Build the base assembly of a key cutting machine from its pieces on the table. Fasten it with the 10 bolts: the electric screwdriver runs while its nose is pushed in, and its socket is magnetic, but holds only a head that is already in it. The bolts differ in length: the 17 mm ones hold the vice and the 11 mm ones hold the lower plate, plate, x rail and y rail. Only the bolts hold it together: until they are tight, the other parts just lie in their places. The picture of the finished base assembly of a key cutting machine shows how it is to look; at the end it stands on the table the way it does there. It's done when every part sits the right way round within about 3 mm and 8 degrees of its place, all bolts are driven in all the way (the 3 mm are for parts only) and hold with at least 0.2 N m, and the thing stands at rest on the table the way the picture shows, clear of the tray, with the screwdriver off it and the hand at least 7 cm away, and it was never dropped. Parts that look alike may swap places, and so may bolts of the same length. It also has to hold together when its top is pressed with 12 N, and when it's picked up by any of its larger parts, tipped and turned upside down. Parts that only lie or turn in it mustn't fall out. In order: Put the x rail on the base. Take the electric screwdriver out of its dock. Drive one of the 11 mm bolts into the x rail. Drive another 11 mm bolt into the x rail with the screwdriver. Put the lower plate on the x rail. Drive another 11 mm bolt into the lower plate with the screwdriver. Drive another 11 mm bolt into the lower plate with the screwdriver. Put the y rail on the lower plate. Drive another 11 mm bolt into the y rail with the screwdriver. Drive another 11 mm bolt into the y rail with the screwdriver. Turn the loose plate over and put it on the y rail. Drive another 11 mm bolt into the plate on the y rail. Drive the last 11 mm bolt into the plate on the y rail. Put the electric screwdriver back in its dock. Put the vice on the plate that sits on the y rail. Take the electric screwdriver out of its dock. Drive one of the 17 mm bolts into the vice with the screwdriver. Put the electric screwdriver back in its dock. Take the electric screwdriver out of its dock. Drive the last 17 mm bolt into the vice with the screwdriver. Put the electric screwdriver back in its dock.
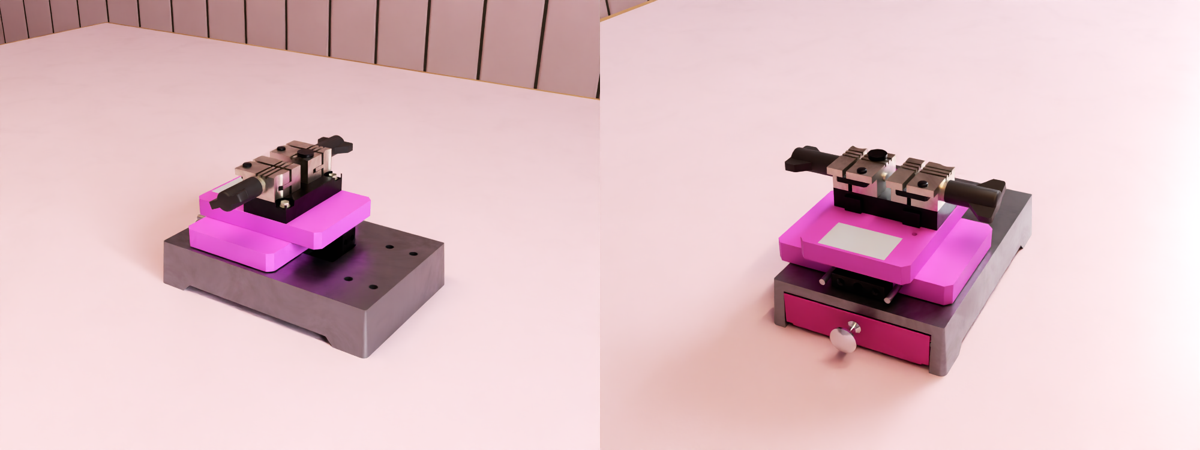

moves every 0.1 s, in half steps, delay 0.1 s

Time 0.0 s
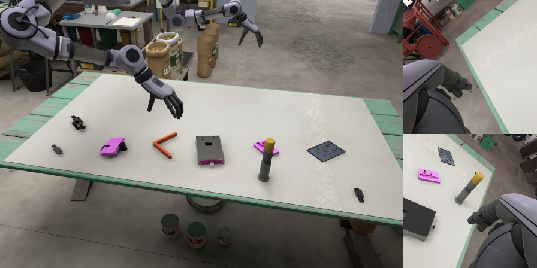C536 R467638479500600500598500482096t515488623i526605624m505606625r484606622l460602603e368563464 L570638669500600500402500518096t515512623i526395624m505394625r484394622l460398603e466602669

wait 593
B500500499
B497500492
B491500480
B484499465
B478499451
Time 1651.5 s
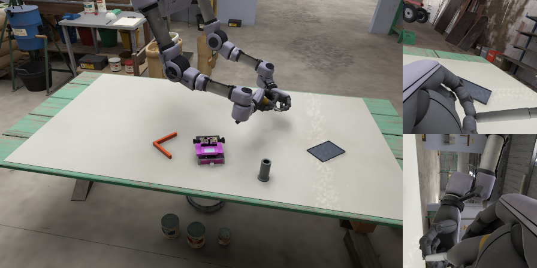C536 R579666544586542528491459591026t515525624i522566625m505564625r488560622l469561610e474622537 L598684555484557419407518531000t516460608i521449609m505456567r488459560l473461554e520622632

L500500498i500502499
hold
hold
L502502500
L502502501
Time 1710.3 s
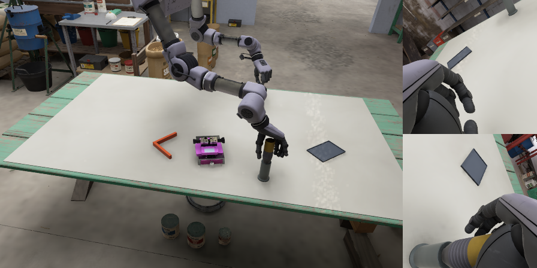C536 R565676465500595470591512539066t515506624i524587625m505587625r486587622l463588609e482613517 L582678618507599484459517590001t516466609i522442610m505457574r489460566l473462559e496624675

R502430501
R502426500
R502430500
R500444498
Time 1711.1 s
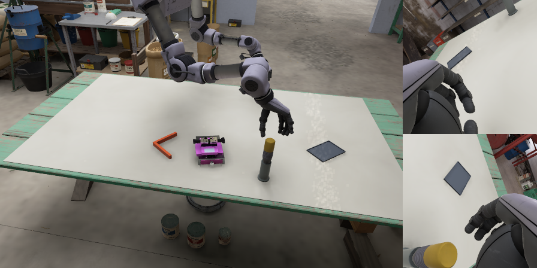C536 R565651466500595470591512539066t515506624i524587625m505587625r486587622l463588609e481613516 L582678618507599484459517590001t516466609i522442610m505457574r489460566l473462559e496624675

hold
hold
hold
hold
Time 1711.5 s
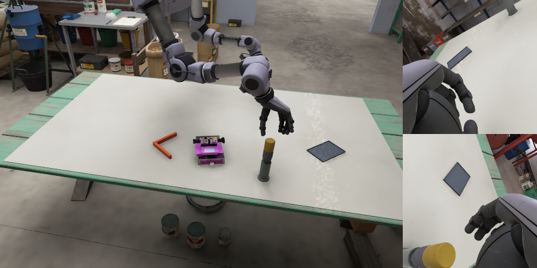C536 R565650466500595470591512539066t515506624i524587625m505587625r486587622l463588609e481613516 L582678618507599485459517590001t516466609i522442610m505457574r489460566l473462559e496624675

hold
hold
hold
hold
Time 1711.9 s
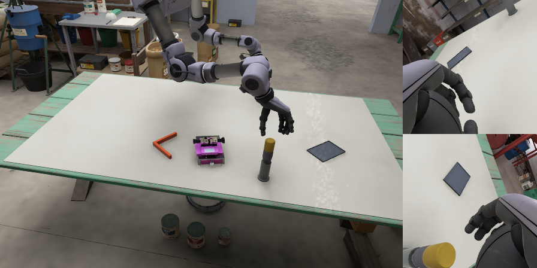C536 R565651466500595470591512539066t515506624i524587625m505587625r486587622l463588609e481613516 L582678618507599484459517590001t516466609i522442610m505457574r489460566l473462559e496624675

done
